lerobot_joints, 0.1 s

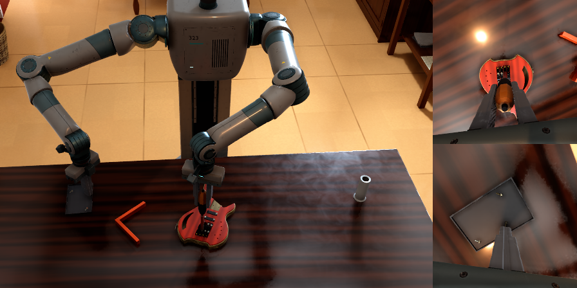R joints 44 75 -68 112 -109 74 164, 455 -475 29, 0 0 -100, -80 60 0, 0. L joints 99 3 -112 74 -75 72 47, 661 -56 185, 0 -1 -100, -33 -94 1, 27. Torso joints 731. Base. Camera 1805 -134 1547, -72 7 -69, 8 100 3
{"right_j1.pos": 44.5, "right_j2.pos": 74.8, "right_j3.pos": -67.8, "right_j4.pos": 112.0, "right_j5.pos": -109.1, "right_j6.pos": 73.9, "right_j7.pos": 164.2, "right_grip.pos": 0, "left_j1.pos": 99.0, "left_j2.pos": 3.0, "left_j3.pos": -112.3, "left_j4.pos": 73.5, "left_j5.pos": -74.8, "left_j6.pos": 71.6, "left_j7.pos": 46.8, "left_grip.pos": 21, "t1.pos": 731.3, "forward.pos": 0.0, "left.pos": 0.0, "turn_left.pos": 0.0}

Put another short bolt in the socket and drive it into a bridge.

{"right_j1.pos": 44.5, "right_j2.pos": 74.8, "right_j3.pos": -67.8, "right_j4.pos": 112.0, "right_j5.pos": -109.1, "right_j6.pos": 73.9, "right_j7.pos": 164.2, "right_grip.pos": 0, "left_j1.pos": 98.9, "left_j2.pos": 3.0, "left_j3.pos": -112.4, "left_j4.pos": 73.5, "left_j5.pos": -75.0, "left_j6.pos": 71.4, "left_j7.pos": 46.8, "left_grip.pos": 0, "t1.pos": 731.4, "forward.pos": 0.0, "left.pos": -0.1, "turn_left.pos": 0.0}
